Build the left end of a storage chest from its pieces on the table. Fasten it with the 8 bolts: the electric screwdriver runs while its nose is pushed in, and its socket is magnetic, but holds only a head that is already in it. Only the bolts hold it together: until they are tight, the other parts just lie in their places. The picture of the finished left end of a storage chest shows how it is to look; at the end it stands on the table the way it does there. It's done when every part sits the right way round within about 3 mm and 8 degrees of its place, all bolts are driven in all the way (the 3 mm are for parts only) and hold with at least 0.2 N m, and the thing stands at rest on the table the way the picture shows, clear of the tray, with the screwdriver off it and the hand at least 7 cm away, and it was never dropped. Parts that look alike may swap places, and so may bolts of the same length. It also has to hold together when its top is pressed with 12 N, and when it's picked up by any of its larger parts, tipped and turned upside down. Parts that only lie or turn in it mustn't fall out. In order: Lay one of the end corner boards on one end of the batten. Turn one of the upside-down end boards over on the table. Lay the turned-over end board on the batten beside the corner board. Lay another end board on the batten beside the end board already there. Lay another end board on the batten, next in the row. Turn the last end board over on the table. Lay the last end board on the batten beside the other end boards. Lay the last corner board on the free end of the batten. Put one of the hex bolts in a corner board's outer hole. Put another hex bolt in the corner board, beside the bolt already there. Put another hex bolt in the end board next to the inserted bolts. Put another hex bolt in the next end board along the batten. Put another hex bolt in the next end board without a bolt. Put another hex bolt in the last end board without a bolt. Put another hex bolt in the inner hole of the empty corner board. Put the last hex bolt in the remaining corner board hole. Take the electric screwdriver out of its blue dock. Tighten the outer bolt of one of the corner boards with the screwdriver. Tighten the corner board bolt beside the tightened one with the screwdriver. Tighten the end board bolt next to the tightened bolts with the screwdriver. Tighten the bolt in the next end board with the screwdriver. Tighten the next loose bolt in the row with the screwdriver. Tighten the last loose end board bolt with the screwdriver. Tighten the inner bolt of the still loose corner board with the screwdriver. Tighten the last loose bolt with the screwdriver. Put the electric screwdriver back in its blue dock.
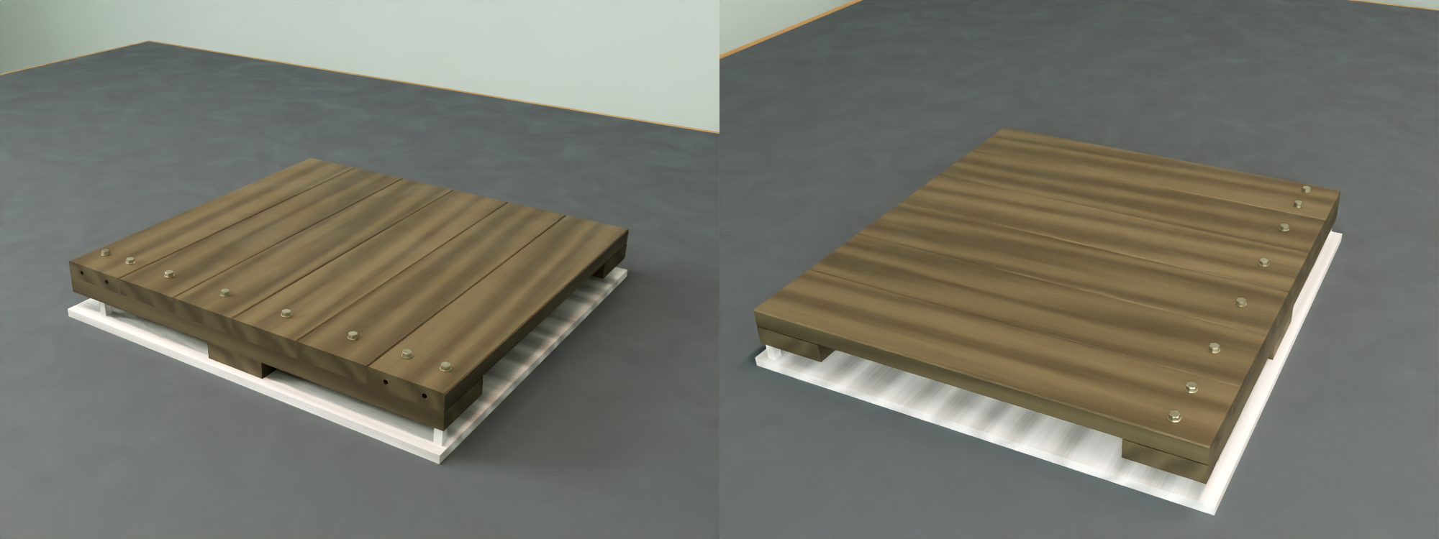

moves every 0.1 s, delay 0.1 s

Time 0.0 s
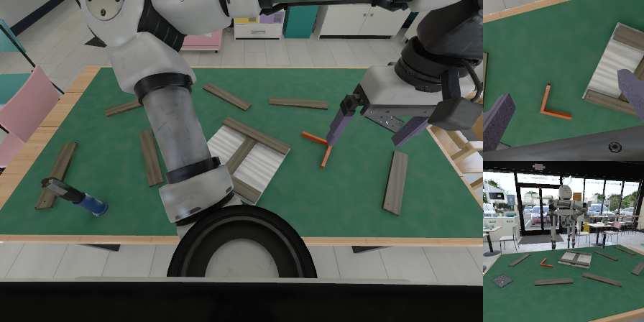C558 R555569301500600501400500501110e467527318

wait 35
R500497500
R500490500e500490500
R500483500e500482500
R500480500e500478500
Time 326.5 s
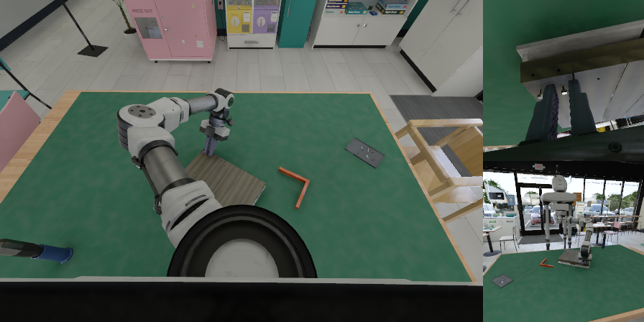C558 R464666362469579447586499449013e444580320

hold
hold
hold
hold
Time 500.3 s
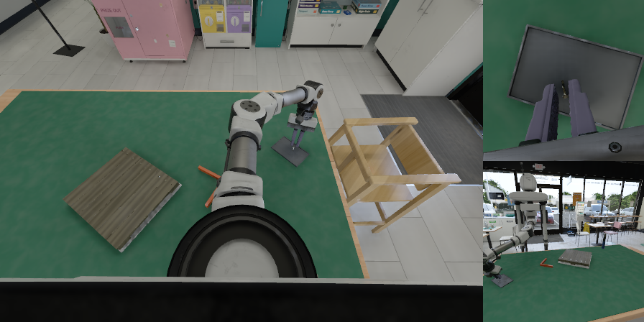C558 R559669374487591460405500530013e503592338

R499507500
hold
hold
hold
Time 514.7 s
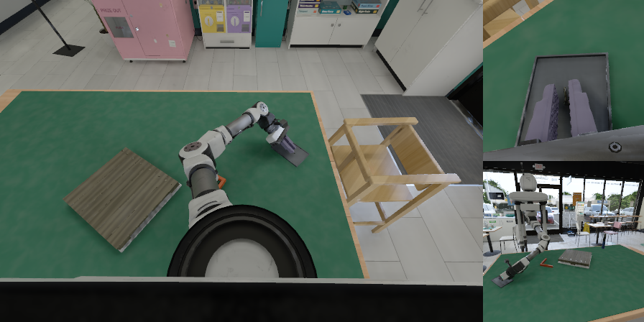C558 R558671370569558456446501416013e468617323

R500505500500500500500
R500504500
R500503500
R500502500
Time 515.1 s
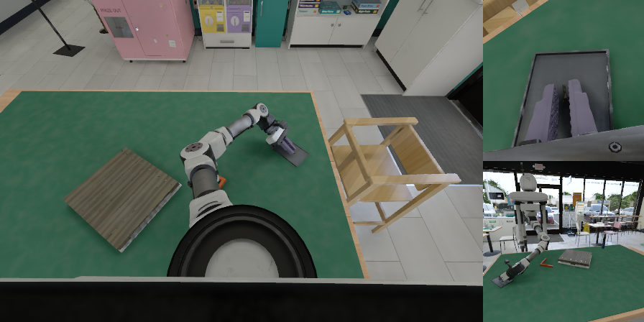C558 R558673370569558456446500416013e468617323

R500502500
R500502500
hold
R500502500
hold
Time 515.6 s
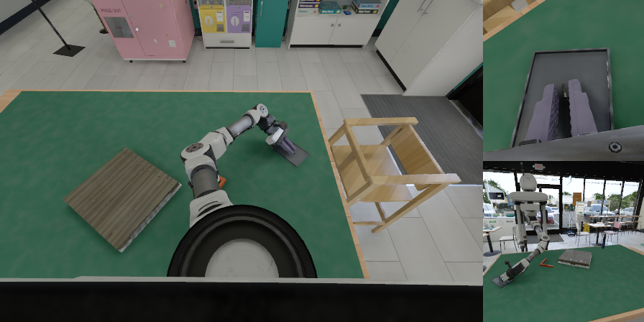C558 R558674370569558456446500416013e469618323

R500500500
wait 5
R500500500500500500487
hold
hold
hold
hold
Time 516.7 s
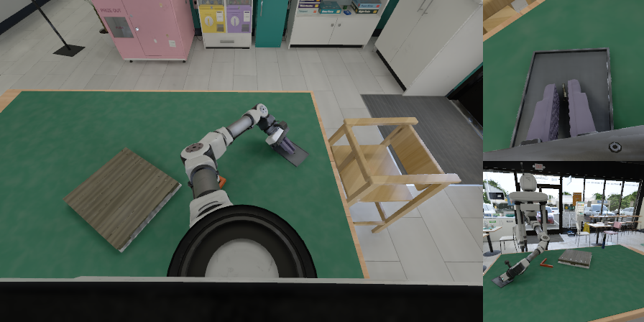C558 R558674370569558456446500416006e469618323

hold
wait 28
R500497500
R500492500
R499481500
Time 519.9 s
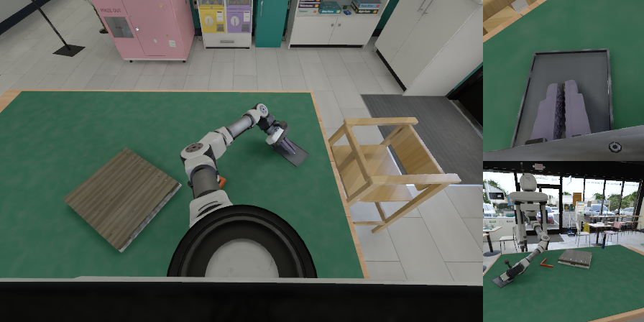C558 R558673370569558456446500416006e469618323

R499468500
R491462498501497502500
R478464493503492507500
R464475488505487511500
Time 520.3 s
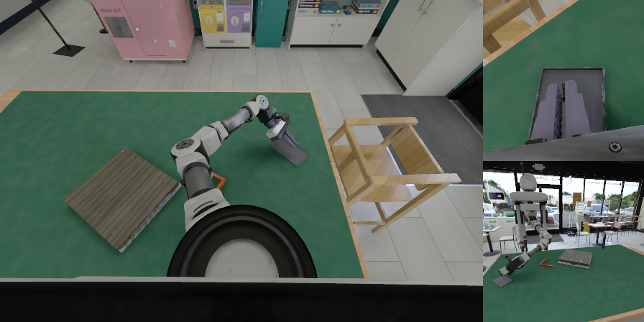C558 R556661369569560459449500414006e463613323

R455488484506484513500
R451497482506482514500
R449500482505482516500
R449500483504482517500
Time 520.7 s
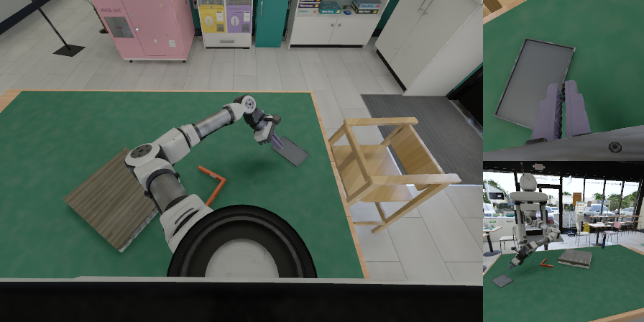C558 R538656363563575481470500404006e441604311

R449500483503482517500
R450500483502482517500
R450500483500482517500
R450500483499482517500
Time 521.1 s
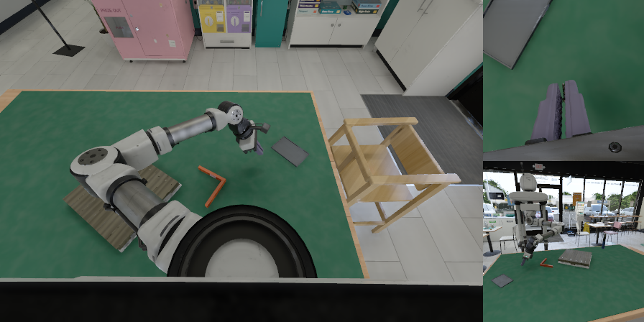C558 R517656356546589498496500400006e425590298

R450500483498482517500
R451500483497482517500
R450500483496482517500
R450499483495482516500
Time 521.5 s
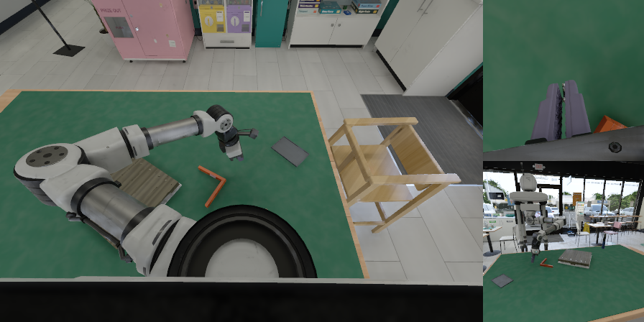C558 R497656349523597505521499402006e418576289

R450499483494481516500
R450499483493481516500
R450499483492482516500
R450499483491482515500
